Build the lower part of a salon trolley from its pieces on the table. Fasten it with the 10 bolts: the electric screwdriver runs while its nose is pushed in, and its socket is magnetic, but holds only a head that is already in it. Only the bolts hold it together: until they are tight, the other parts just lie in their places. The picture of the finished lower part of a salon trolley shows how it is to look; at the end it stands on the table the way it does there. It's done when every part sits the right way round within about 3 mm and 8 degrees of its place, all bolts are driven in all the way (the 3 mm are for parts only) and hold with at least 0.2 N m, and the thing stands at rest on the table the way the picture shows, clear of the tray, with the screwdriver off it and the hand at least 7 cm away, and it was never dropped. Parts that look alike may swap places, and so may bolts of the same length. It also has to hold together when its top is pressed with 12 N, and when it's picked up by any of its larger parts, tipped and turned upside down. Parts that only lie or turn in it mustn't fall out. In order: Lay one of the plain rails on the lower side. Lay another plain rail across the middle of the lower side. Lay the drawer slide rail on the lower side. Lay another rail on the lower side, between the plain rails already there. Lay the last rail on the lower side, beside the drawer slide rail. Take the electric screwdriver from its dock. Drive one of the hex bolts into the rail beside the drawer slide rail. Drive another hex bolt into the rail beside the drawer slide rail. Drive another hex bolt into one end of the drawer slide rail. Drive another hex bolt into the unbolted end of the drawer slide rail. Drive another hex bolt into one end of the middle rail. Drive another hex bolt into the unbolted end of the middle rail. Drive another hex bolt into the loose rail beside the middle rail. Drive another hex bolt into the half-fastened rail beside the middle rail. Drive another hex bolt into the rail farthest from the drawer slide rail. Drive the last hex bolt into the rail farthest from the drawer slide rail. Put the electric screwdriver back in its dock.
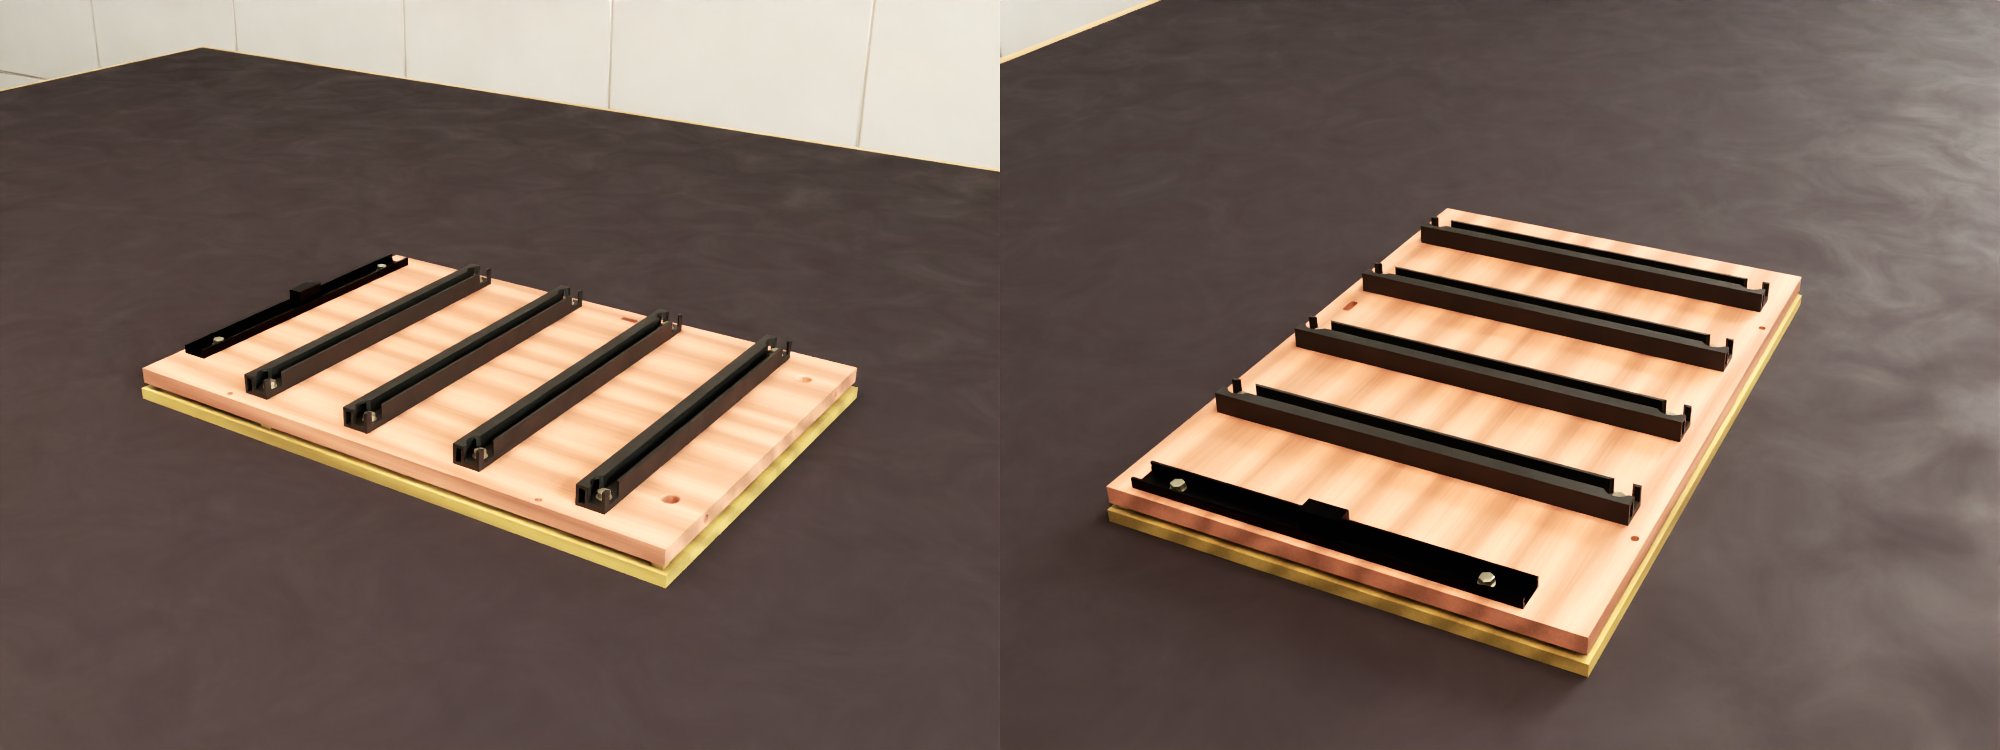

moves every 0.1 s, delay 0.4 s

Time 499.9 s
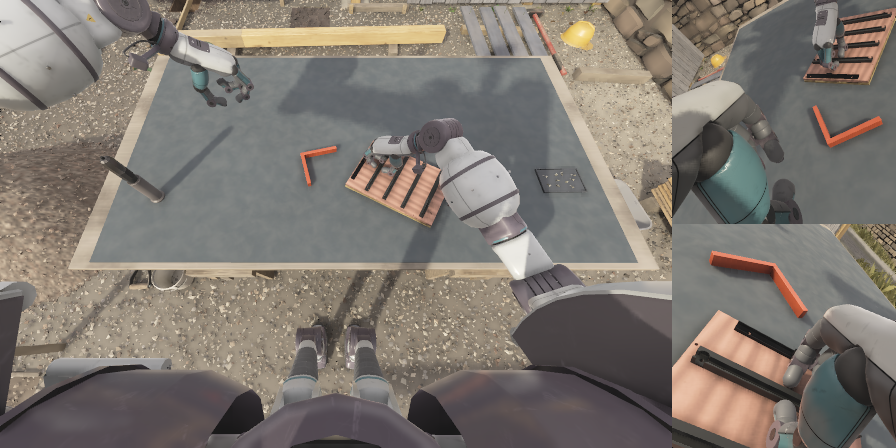C568 R539672374494600501416495555006t525539633i526578636m509554592e615628261 L431615386500600500406500465010t524464634i526420635m508446593e348551285 E500568

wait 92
R500500500500499499500
R500499500501498497500
R501499500502498497500t500503500i501496500
Rt500505500i501494500
hold
Rt499503500i500494500
Rt500499499i500498498
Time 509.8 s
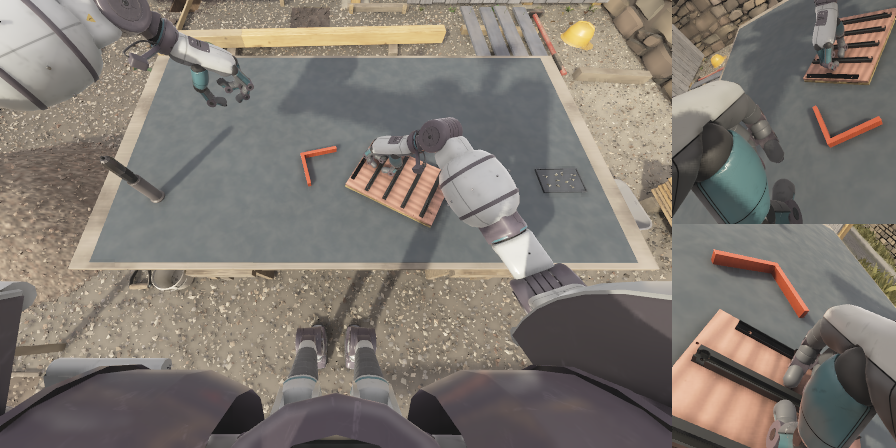C568 R539672374497600502415496553006t525539633i526578636m509554592e616627262 L431615386500600500406500465010t524464634i526420635m508446593e348551285 E500568

Rt500501498i501497497m500500497
Rt501503498i501496497m500499496
hold
Rt500504499m500500496
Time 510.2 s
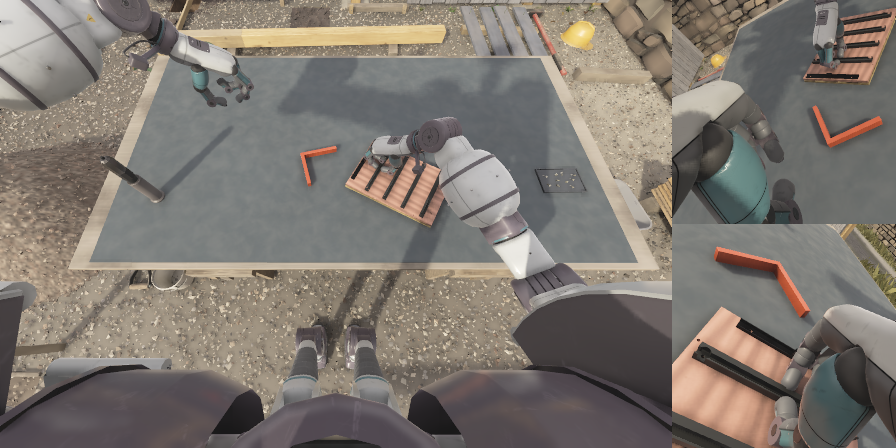C568 R539672374497600503415496553000t524543634i527573637m509554592e616627262 L431615386500600500406500465010t524464634i526420635m508446593e348551285 E500568

Rm500500496
Ri500495498m500500496
Ri501495498m500500496
R500500500m500500496
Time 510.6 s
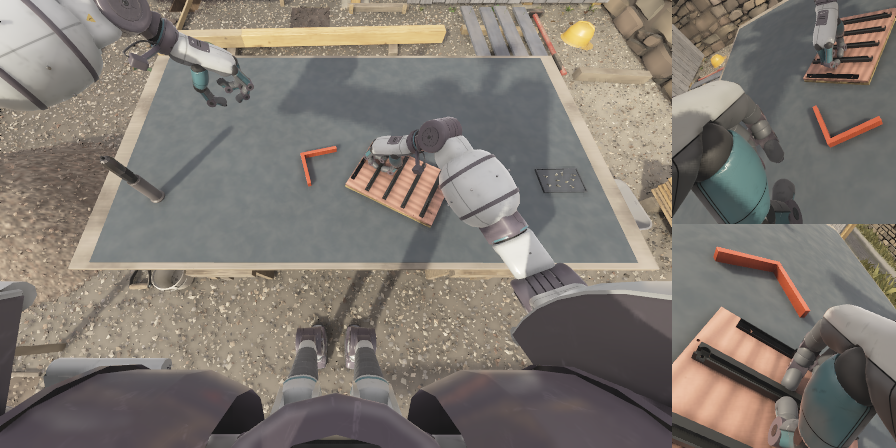C568 R539672374497600503415496553000t525543632i527572635m509553589e616627262 L431615386500600500406500465010t524464634i526420635m508446593e348551285 E500568

Rm500500496
Rm500501497
hold
Rm500502498
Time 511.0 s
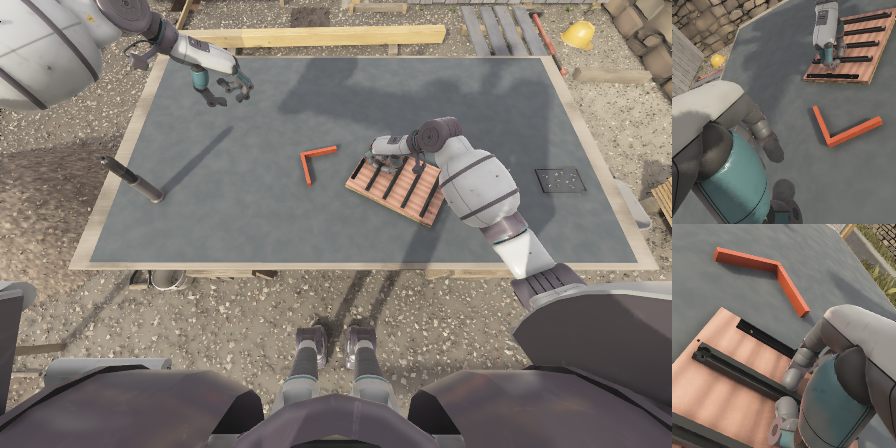C568 R539672374497600503415496553000t524543633i527572635m509554584e616627262 L431615386500600500406500465010t524464634i526420635m508446593e348551285 E500568

hold
hold
hold
hold
hold
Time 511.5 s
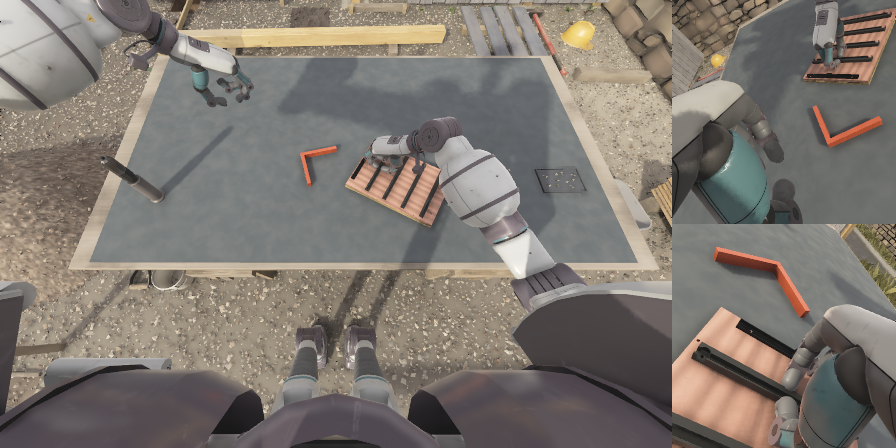C568 R539672374497600503415496553001t524543633i527572635m509556578e616627262 L431615386500600500406500465010t524464634i526420635m508446593e348551285 E500568

hold
hold
Rt501504498
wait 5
Rt501504499
hold
hold
hold
hold
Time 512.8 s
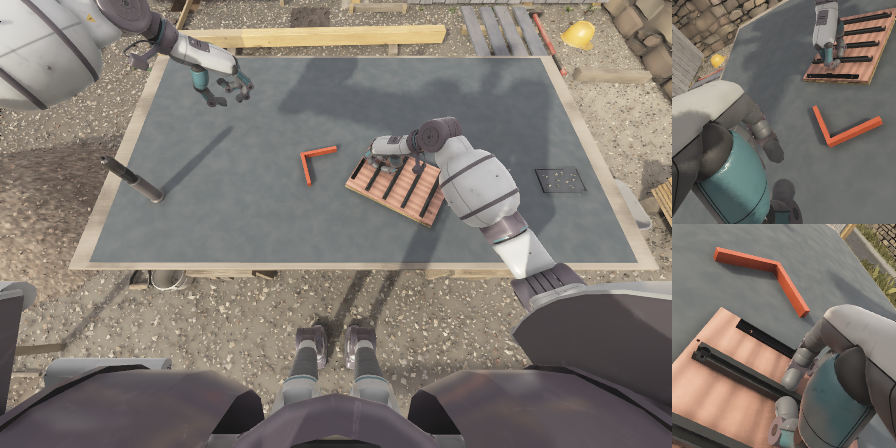C568 R539672374497600503415496553001t525543633i527572635m509556578e616627262 L431615386500600500406500465010t524464634i526420635m508446593e348551285 E500568

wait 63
Rt502504498
hold
hold
hold
hold
hold
hold
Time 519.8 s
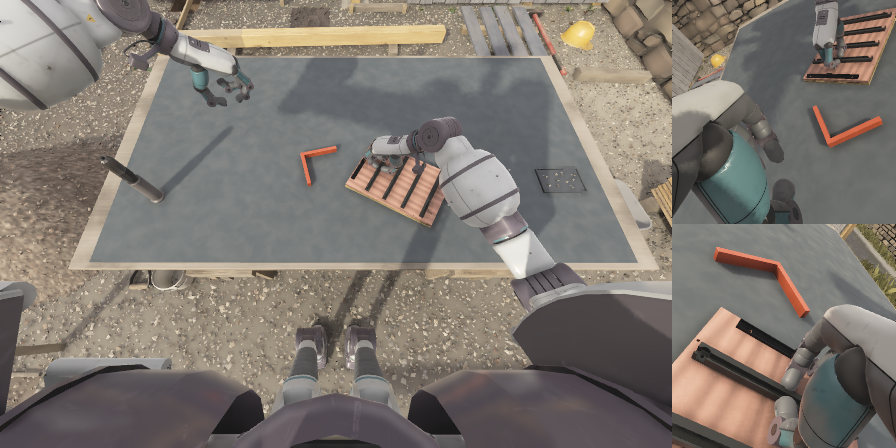C568 R539672374497600503415496553001t525543633i527572635m509556578e616627262 L431615386500600500406500465010t524464634i526420635m508446593e348551285 E500568

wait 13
Rt501504499
hold
R500499500
R501498500
R501498500501500501500
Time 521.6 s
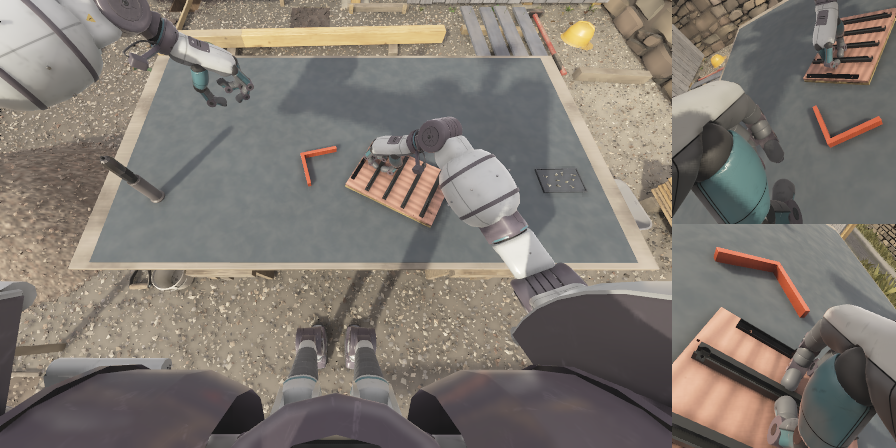C568 R539672374497600503415496553001t525543633i527572635m509556578e616627262 L431615386500600500406500465010t524464634i526420635m508446593e348551285 E500568

R500499500502501501500
R500501500
hold
R501501501
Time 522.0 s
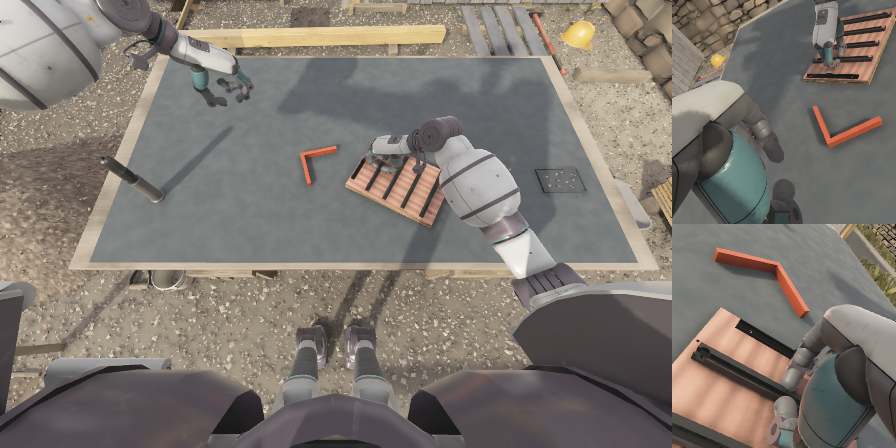C568 R540672374497600503415495553001t525543633i527572635m509556578e616627262 L431615386500600500406500465010t524464634i526420635m508446593e348551285 E500568

R500502501
hold
hold
hold
hold
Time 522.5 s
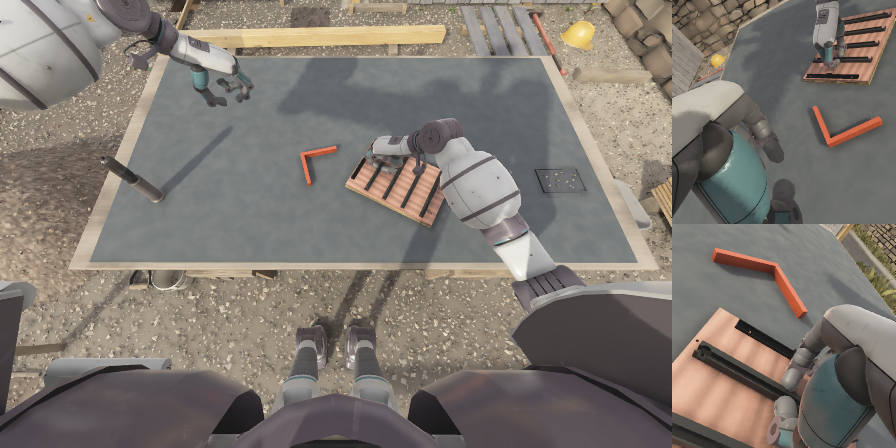C568 R540672374496600504416495553001t526543633i527572635m509556578e616627261 L431615386500600500406500465010t524464634i526420635m508446593e348551285 E500568

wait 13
Rt500504498
hold
hold
hold
hold
hold
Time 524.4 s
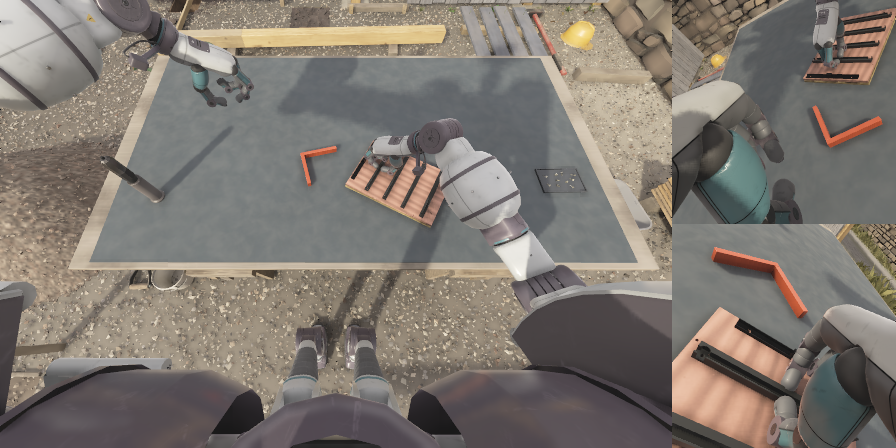C568 R540672374496600505416494553001t525543633i527572635m509556578e616627261 L431615386500600500406500465010t524464634i526420635m508446593e348551285 E500568

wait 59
Rt499504498
hold
hold
hold
hold
hold
hold
hold
hold
hold
hold
hold
hold
hold
hold
hold
hold
hold
hold
hold
Rt500504499
R500500500
R500499500
R500498501500499500500
R500498501500498501500
R500500501
R500502500
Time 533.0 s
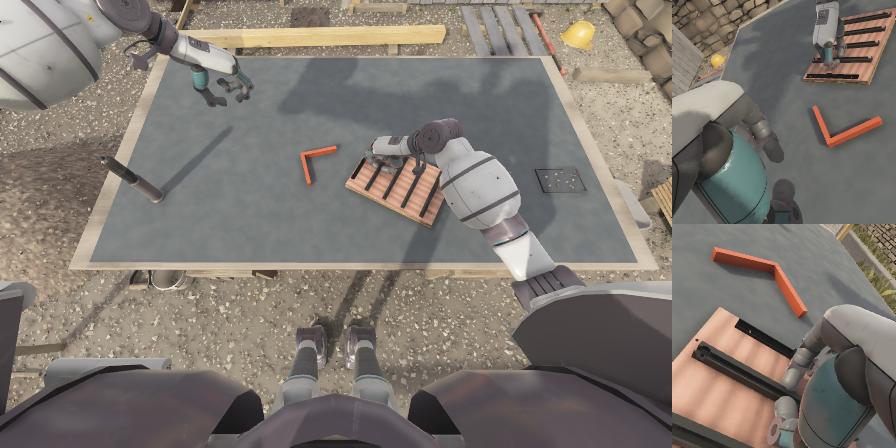C568 R540672374496600505416495553001t525543633i527572635m509556578e616627261 L431615386500600500406500465010t524464634i526420635m508446593e348551285 E500568

R500502500
R500502500
hold
hold
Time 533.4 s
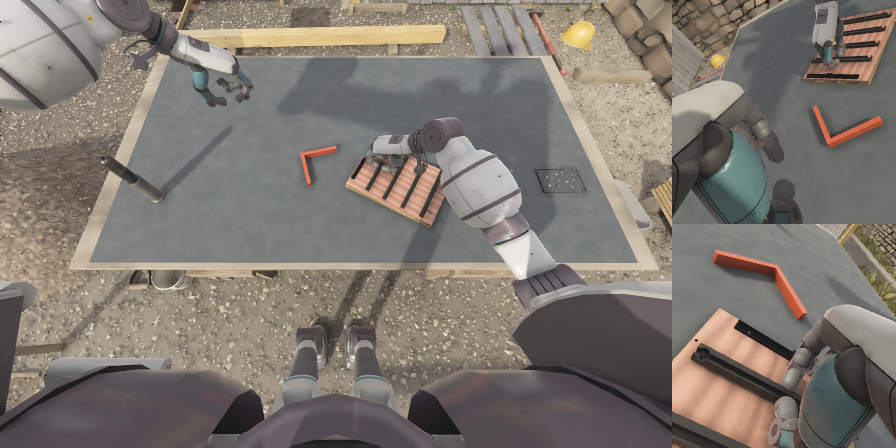C568 R540672374496600504415494552001t525543633i527572635m509556578e616627261 L431615386500600500406500465010t524464634i526420635m508446593e348551285 E500568

hold
hold
hold
hold
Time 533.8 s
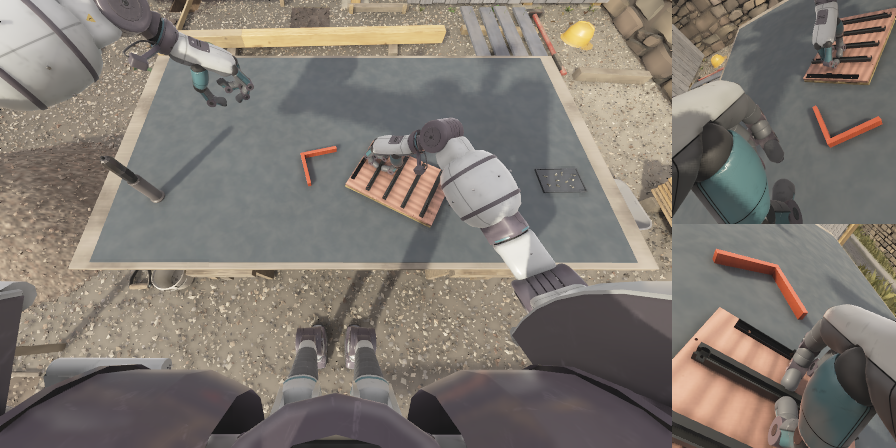C568 R540672374495600505415494552001t525543633i527572635m509556578e616627261 L431615386500600500406500465010t524464634i526420635m508446593e348551285 E500568

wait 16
Rt501504498
hold
hold
hold
hold
hold
hold
hold
